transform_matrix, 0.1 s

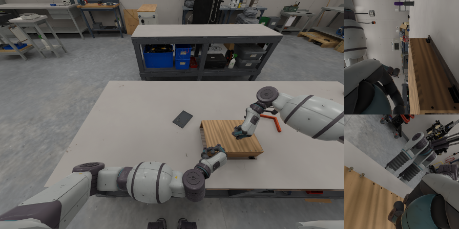R 515 -349 132, 15 38 -91, -91 41 1, 0, tips 47 77 128, 30 53 82, 8 50 81. L 438 -211 122, 87 -6 -49, -8 96 -27, 0, tips 24 -50 132, 28 -67 134, 9 -54 85. Base. Head 0 50. Camera 174 0 712, 64 0 -77, 0 -100 0
right matrix: -0.376 -0.914 0.153 0.515 -0.833 0.406 0.377 -0.349 -0.406 0.014 -0.914 0.132; gripper: 0.000; thumb: 0.047 0.077 0.128; index: 0.030 0.053 0.082; middle: 0.008 0.050 0.081
left matrix: -0.485 -0.084 0.871 0.438 -0.272 0.961 -0.059 -0.211 -0.831 -0.265 -0.489 0.122; gripper: 0.000; thumb: 0.024 -0.050 0.132; index: 0.028 -0.067 0.134; middle: 0.009 -0.054 0.085
base: 0.000 0.000 0.000
head: -0.001 0.874

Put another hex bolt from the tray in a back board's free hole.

right matrix: -0.377 -0.914 0.153 0.515 -0.832 0.406 0.377 -0.349 -0.406 0.015 -0.914 0.132; thumb: 0.047 0.080 0.127; index: 0.030 0.052 0.081
left matrix: -0.452 0.086 0.888 0.425 -0.157 0.972 -0.175 -0.245 -0.878 -0.218 -0.426 0.128; gripper: 0.001; index: 0.028 -0.066 0.133
